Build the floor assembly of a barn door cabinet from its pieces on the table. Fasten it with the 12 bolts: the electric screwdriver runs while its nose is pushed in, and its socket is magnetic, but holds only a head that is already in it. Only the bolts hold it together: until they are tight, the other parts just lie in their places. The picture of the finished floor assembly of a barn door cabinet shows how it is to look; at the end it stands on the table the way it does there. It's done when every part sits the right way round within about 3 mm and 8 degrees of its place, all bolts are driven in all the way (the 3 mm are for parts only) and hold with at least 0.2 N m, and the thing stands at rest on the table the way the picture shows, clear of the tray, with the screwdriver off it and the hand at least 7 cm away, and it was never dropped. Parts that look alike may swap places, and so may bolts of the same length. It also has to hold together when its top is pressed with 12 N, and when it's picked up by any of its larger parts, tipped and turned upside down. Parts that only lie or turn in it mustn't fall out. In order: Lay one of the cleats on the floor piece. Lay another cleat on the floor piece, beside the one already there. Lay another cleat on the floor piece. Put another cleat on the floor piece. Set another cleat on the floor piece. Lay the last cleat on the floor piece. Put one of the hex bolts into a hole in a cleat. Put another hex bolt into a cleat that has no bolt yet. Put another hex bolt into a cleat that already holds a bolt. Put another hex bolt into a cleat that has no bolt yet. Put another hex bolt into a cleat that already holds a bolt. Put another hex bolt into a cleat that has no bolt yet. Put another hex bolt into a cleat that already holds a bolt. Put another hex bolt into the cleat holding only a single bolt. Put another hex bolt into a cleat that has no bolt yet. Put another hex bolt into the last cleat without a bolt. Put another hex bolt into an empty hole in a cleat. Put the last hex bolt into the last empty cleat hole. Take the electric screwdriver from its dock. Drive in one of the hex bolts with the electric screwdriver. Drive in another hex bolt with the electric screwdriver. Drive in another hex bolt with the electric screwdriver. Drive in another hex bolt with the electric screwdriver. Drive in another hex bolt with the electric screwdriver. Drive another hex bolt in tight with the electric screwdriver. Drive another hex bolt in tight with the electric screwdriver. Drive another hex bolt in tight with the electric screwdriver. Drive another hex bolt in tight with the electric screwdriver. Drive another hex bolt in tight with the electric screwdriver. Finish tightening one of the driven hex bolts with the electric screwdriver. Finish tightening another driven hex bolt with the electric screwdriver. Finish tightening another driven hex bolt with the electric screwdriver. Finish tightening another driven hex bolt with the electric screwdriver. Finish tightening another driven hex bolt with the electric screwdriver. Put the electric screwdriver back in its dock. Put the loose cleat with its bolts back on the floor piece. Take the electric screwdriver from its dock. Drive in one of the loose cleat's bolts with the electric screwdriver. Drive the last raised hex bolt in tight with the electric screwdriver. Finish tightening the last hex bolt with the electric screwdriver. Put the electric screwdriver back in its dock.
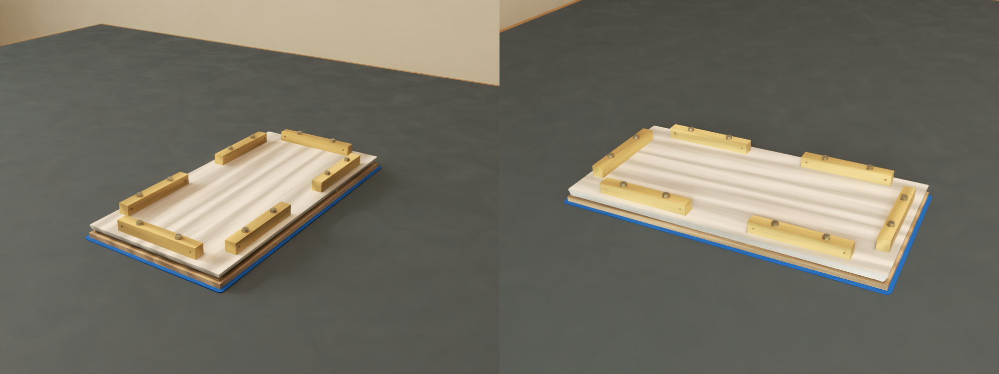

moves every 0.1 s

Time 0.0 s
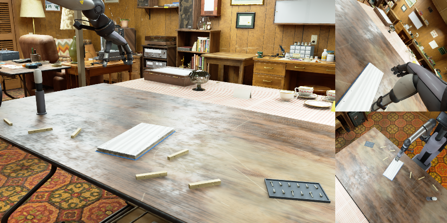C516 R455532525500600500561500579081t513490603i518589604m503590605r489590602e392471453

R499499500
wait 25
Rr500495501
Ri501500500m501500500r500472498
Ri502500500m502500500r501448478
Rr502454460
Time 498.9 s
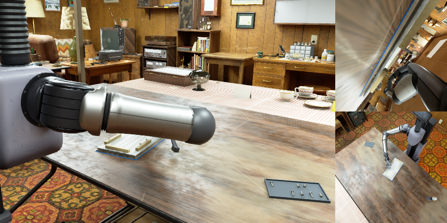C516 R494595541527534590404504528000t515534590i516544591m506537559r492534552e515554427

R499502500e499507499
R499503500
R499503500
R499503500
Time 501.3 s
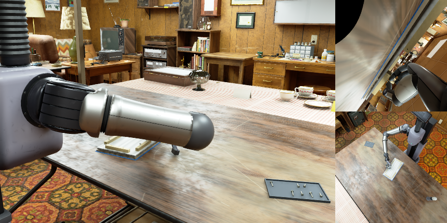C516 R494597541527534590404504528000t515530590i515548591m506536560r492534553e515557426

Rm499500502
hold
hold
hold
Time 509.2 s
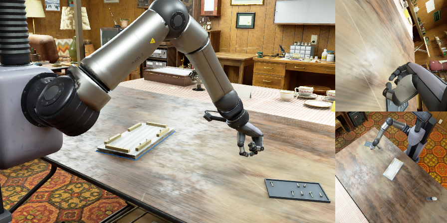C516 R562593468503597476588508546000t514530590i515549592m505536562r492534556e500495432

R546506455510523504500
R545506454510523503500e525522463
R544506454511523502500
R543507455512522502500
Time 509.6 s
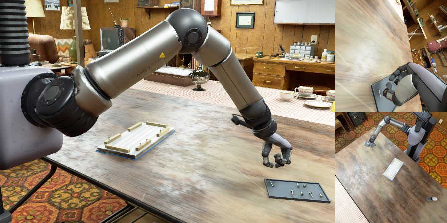C516 R576595454494599487597508524000t514530590i515549592m505536562r492534556e508502420

R541507457513522501500
R540508459513521500500e516527471
R536508462513521500500
R532507466513521499500
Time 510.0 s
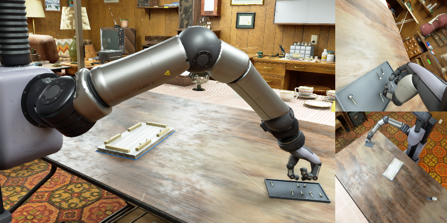C516 R588598442492600503600508502000t514530590i515549592m505536562r492534556e513510410

R527507471514521498500
R521506476514520497500
R515506482513518497500
R509504488510514497500
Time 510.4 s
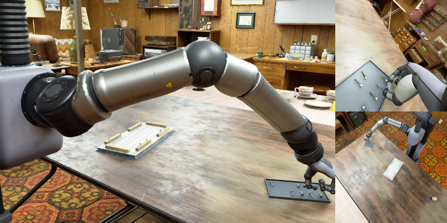C516 R596600434496598519598507481000t514530590i515549592m505536562r492534556e515516405

R504503492507510498500
hold
hold
hold
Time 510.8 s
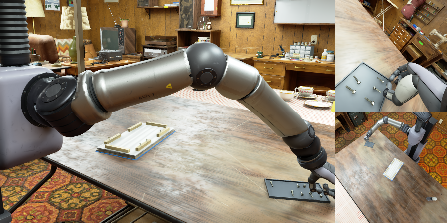C516 R598601432500597525596507473000t514530590i515549592m505536562r492534556e516516405

hold
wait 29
R500500502
R500502504
R501504508500499499500
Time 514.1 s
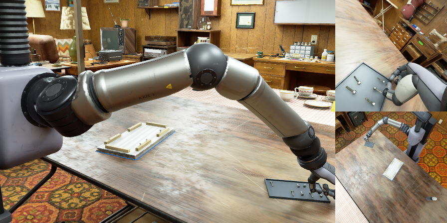C516 R598602433500597525596507473000t514530590i515549592m505536562r492534556e516517405

R501507511500498499500
R501508512
R501508509500498500500
R500506506
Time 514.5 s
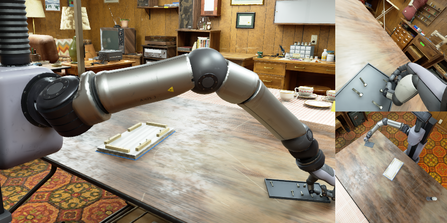C516 R599604436500597525597507475000t514530590i515549592m505536562r492534556e517519407

R500505502
R499504500
hold
hold
R499503500i499501502
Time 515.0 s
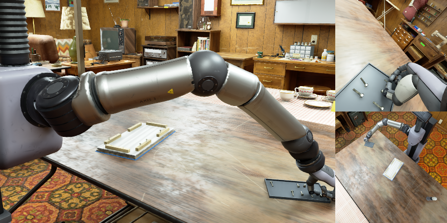C516 R599605436500597525597506476000t514530590i516548590m505536562r492534556e517521407

Rt500505500i500497502
hold
Ri500497501
Rt500504500i500497500
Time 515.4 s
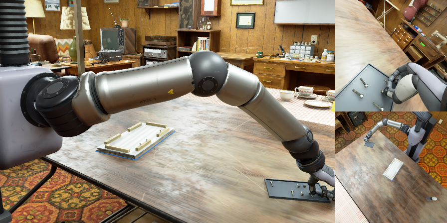C516 R599605436500597525597506476000t514533591i516545591m505536562r492534556e517521408

Rt501501499i500499500m500500499r500500499
Rm500500498r500500498
hold
Rt500501499i500500501m500500498r500500498
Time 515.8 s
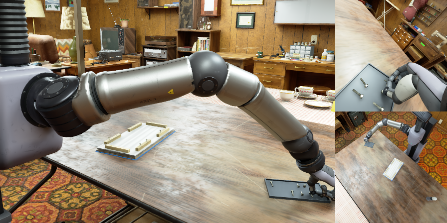C516 R599605436500597525597506476000t515533591i516544591m505536561r492534554e517521408

Rt500502499
hold
hold
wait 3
R498501500
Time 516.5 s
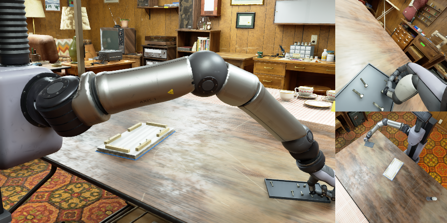C516 R599605436500597525597506476000t515533591i516544591m505536559r492534553e517521408

R498499500
R498492500e498494501
R498484500
R499473500i500499499
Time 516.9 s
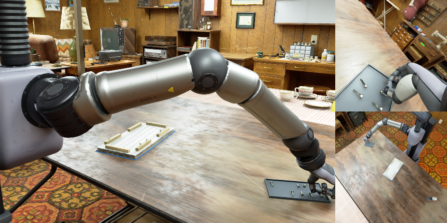C516 R599603436499597525597507476000t515534590i516545592m505536559r492534553e517519408

R498465501
R498466501
R498473500i500499500
R499483500
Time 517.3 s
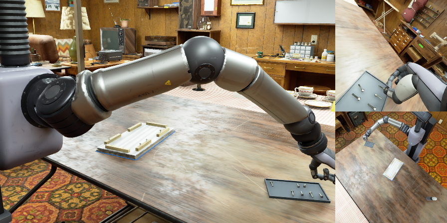C516 R599594436500597525597507476000t515534590i516544591m505536559r492534553e515514405

R499491500
hold
hold
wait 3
R499498500
